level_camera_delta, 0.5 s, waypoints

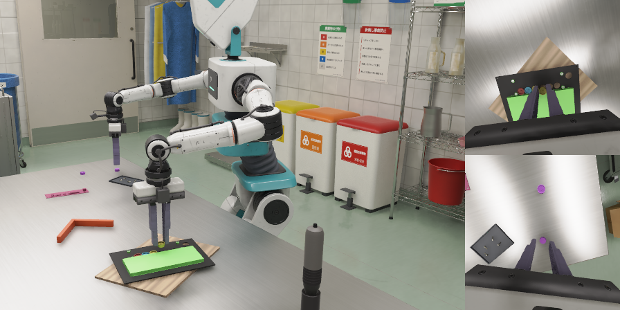R -478 594 2026, 0 100 -1, -20 0 98, 34. L -189 592 1257, 0 100 0, 91 0 42, 20. Base. Camera 1400, 0 27 96, 100 -1 0

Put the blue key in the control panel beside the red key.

L498519499500500500494 B500500500
